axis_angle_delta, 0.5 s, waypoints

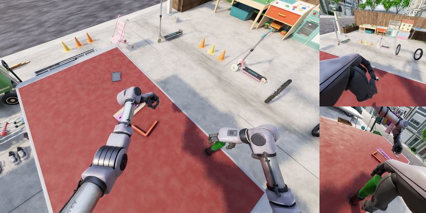R 425 -310 939, -5 2 -100, 37 93 0, 72, tips 15 3 124, 24 90 125, 5 90 125, -11 40 66, -27 38 59. L 670 15 930, -26 -58 -77, -95 31 9, 0, tips 15 -39 108, 21 -51 109, 5 -45 63, -12 -43 56, -28 -40 51. Base. Head 0 58. Camera 229 0 1627, 53 0 -85, 0 -100 0

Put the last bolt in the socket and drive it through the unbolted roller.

right position: -0.2 -0.1 -1.1; gripper: 7.2; thumb: 0.0 0.0 0.0; index: 0.0 0.0 0.0; middle: 0.0 0.0 0.0; ring: 0.0 0.0 0.0
left position: 0.0 0.0 0.0; thumb: 0.3 -0.8 -0.3; index: -0.1 0.9 -0.7; middle: 0.0 0.0 0.0; ring: 0.0 0.0 0.0; little: 0.0 0.0 0.0
base: 0.0 0.0 0.0
head: 0.2 0.0
